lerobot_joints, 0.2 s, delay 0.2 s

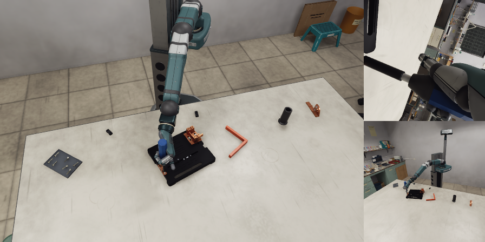R joints 85 74 47 -10 -73, 114 -867 153, -51 -73 -46, 82 -57 0, 0, tips 67 96 78, 21 34 82, 4 31 72. Torso joints 636. Base. Camera 351 -1351 1047, -16 63 -76, 97 25 0
{"j1.pos": 84.6, "j2.pos": 74.3, "j3.pos": 47.2, "j4.pos": -10.2, "j5.pos": -72.7, "grip.pos": 0, "thumb_x.pos": 66.6, "thumb_y.pos": 95.7, "thumb_z.pos": 78.4, "index_x.pos": 20.6, "index_y.pos": 34.0, "index_z.pos": 82.0, "middle_x.pos": 4.4, "middle_y.pos": 30.8, "middle_z.pos": 72.0, "t1.pos": 635.9, "forward.pos": 0.0, "left.pos": 0.0, "turn_left.pos": 0.0}

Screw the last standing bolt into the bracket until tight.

{"j1.pos": 84.6, "j2.pos": 74.4, "j3.pos": 46.9, "j4.pos": -9.8, "j5.pos": -72.6, "grip.pos": 0, "thumb_x.pos": 63.6, "thumb_y.pos": 95.6, "thumb_z.pos": 80.2, "index_x.pos": 21.9, "index_y.pos": 34.7, "index_z.pos": 71.5, "middle_x.pos": 5.6, "middle_y.pos": 34.1, "middle_z.pos": 61.7, "t1.pos": 636.0, "forward.pos": 0.0, "left.pos": 0.0, "turn_left.pos": 0.0}
